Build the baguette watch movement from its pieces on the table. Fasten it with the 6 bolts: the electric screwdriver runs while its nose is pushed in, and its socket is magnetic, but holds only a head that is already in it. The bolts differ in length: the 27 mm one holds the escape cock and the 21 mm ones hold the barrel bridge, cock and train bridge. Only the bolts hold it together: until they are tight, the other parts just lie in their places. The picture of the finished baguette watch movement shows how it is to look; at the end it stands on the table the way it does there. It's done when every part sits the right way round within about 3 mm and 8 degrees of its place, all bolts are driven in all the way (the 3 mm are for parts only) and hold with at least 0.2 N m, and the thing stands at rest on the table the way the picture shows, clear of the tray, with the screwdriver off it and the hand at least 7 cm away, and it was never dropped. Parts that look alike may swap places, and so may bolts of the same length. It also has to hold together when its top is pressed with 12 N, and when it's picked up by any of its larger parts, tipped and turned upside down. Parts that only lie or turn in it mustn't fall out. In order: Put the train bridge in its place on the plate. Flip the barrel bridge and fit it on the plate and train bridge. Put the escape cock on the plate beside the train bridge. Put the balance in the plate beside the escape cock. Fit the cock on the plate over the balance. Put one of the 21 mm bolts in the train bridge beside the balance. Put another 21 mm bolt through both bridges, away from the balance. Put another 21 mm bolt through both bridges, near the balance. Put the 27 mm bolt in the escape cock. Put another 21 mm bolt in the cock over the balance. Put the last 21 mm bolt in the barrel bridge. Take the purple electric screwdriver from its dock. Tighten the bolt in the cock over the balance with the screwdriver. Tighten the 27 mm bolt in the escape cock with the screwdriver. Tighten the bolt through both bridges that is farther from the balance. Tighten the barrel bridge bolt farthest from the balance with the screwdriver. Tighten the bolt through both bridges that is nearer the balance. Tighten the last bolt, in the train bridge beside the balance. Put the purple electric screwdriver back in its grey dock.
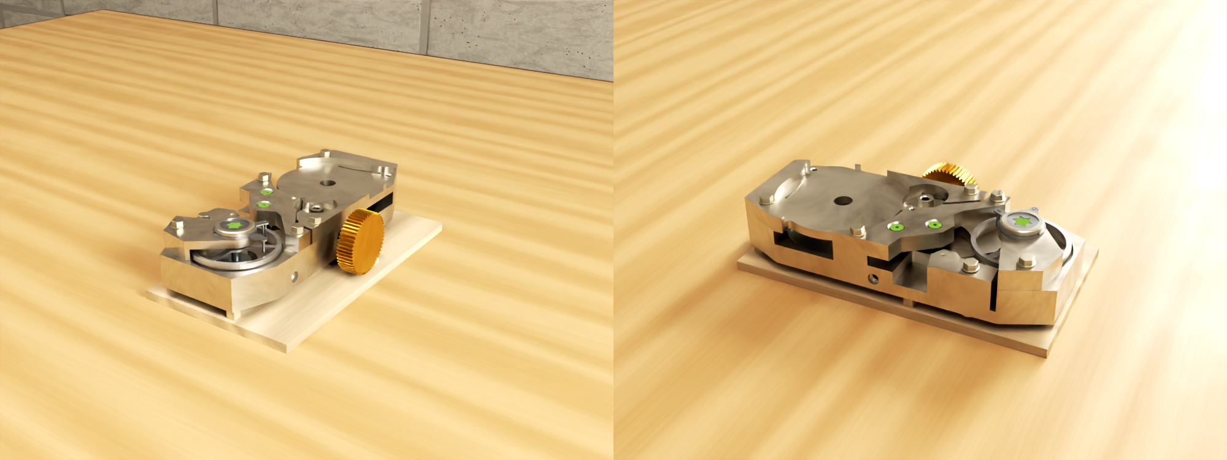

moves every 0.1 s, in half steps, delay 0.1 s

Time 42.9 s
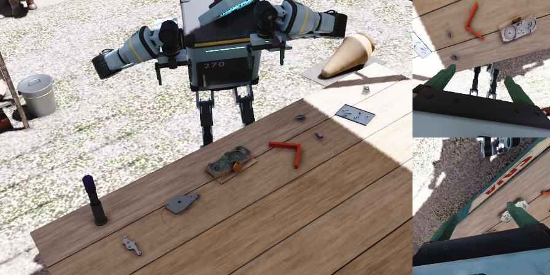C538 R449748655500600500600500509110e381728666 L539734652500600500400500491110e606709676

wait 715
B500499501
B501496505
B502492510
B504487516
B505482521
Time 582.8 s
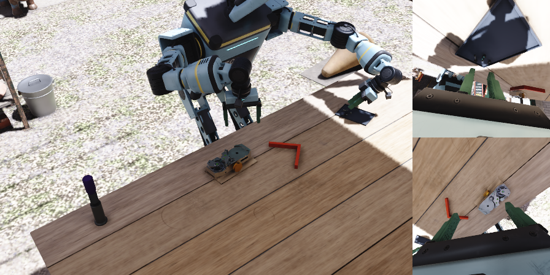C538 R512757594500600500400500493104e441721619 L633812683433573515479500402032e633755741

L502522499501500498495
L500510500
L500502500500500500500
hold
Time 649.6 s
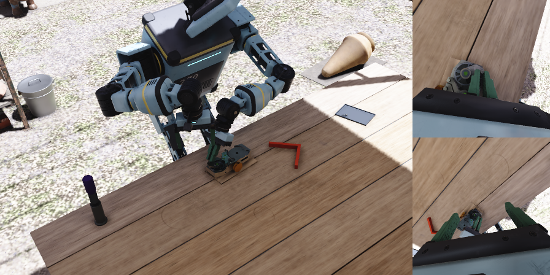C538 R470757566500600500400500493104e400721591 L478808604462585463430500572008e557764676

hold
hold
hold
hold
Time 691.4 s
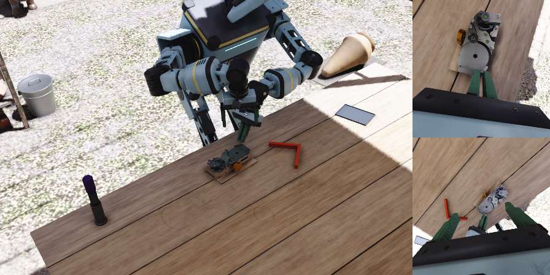C538 R510757592500600500400500493104e440721618 L510806628464585461430503572008e589763698

L498504499
hold
hold
hold
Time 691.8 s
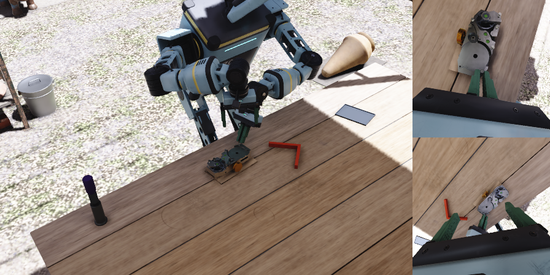C538 R510757592500600500400500493104e440721618 L509807628464585461431504572008e589763698

L500502500
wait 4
L502502499
hold
L500504500
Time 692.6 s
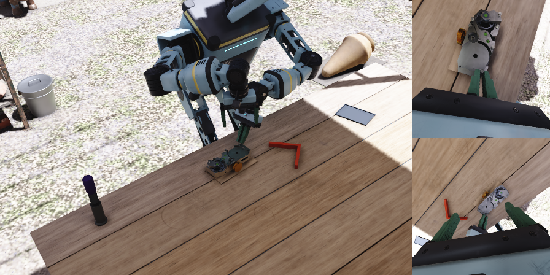C538 R510757592500600500400500493104e440721618 L509807628464585461431503572008e589764698

L500506500
L499506502
L499508502
L500508500
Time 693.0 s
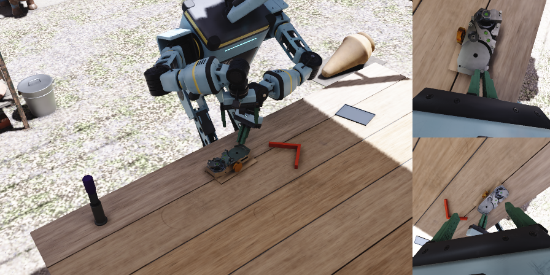C538 R510757592500600500400500493104e440721618 L509808628464585461431504572008e589765698

hold
hold
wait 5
L500500500500500500514
L500500500500500500506
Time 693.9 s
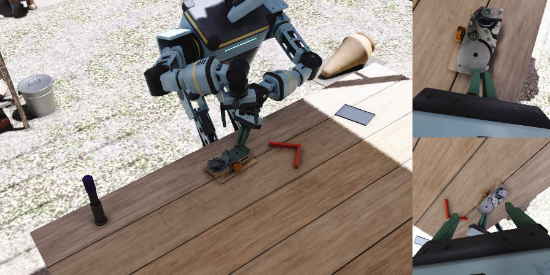C538 R510757592500600500400500493104e440721618 L509809628464585461431503572008e589765699

hold
hold
hold
hold
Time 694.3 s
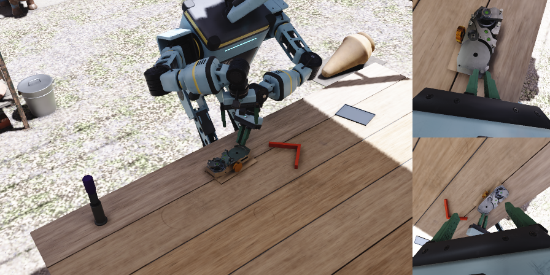C538 R510757592500600500400500493104e440721618 L509809628464585461431503572014e589765699

hold
L501490502
L503476505500500500505
L505464505
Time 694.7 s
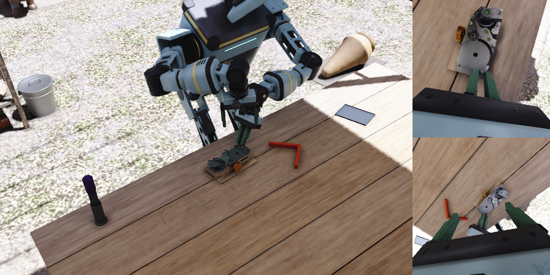C538 R510757592500600500400500493104e440721618 L510808628464585461431503572014e589764698

L506456508500500500503e513472497
L508460508
L507472506
L503486503
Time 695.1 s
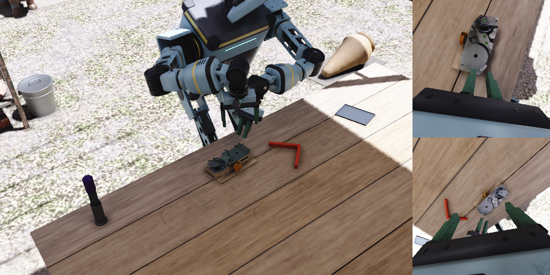C538 R510757592500600500400500493104e440721618 L511799630464585461430504572022e592759698

hold
hold
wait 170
B500498500
B500494500
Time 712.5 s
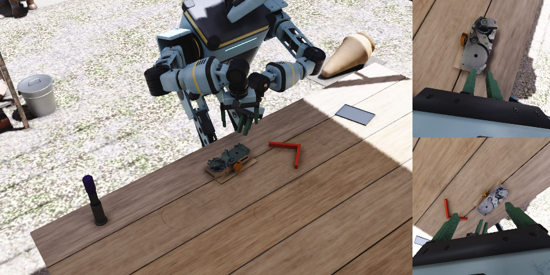C538 R510757592500600500400500493104e439721618 L511798630464585461430503572022e592759698

B500488500
B500482500
B500476500
B500472500
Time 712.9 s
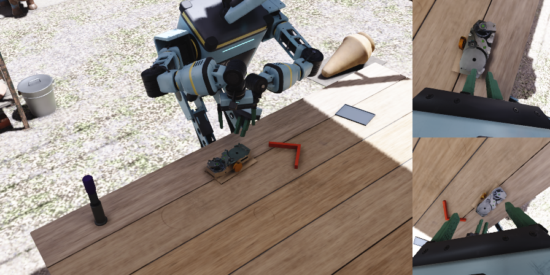C538 R505757589500600500400500493104e433721614 L506798627464585461430503572022e586759694

B500469500
B500467500
B500466501
B500466501
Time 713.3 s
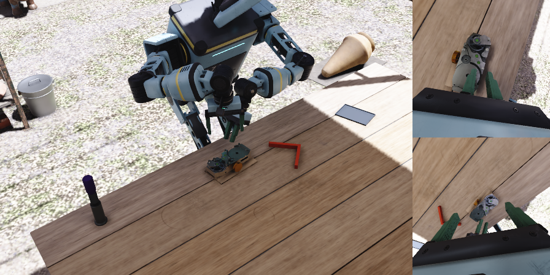C538 R493757581500600500400500493104e421721606 L495798619464585461430503572022e574759686

B500466500
B499467500
B499470500
B500474500
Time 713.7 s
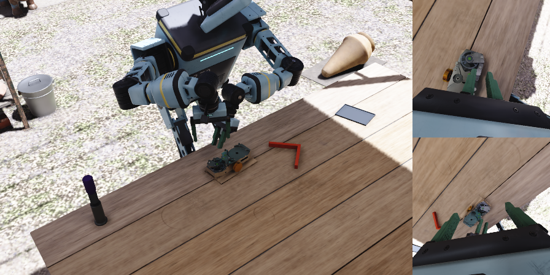C538 R481757573500600500400500493104e409721598 L482798610464585461430503572022e562759678

B500478500
B500483500
B500489500
B500495500
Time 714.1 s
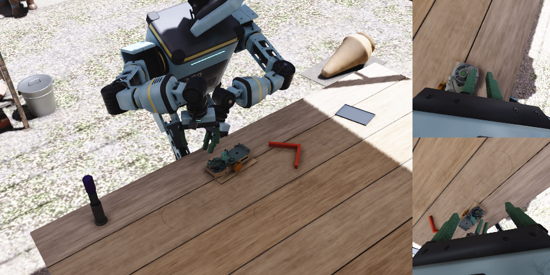C538 R473757567500600500400500493104e403721593 L475798605464585461430504572022e555759673

hold
hold
hold
hold
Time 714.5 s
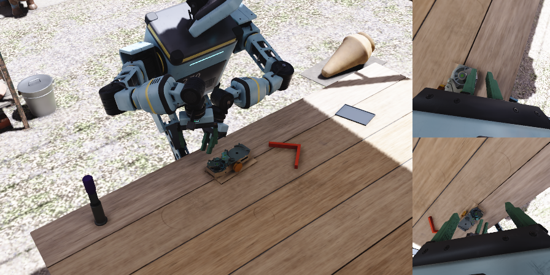C538 R473757567500600500400500493104e403721593 L475798605464585461430503572022e555759673

hold
hold
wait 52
R500500500500500500503
R490500497500502500500 L509498505
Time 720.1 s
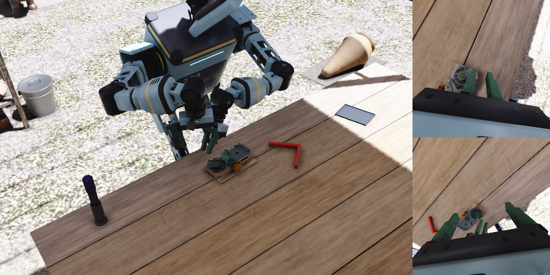C538 R473757567500600500400500493104e403721593 L474798605464585461430503572022e555759673

R477500494500506500494 L522496512503500497505
R456500488500512500500 L541492524505500495500
R434502484500518500494 L560486533508500494500
R418502480500522500500 L574484539511500491500
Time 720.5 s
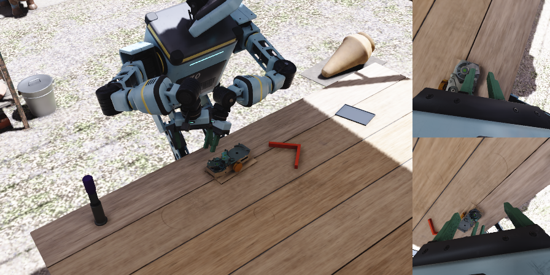C538 R466757565500600500400500500094e395722594 L481797609466587463430503572027e562757677

R409502477500524500496 L584486543511500489500
R403500476500524500500 L586486548511500489500e558474538
R400500477500524500496 L588484551513500489503
R400502477500524500500 L588482551513500489500
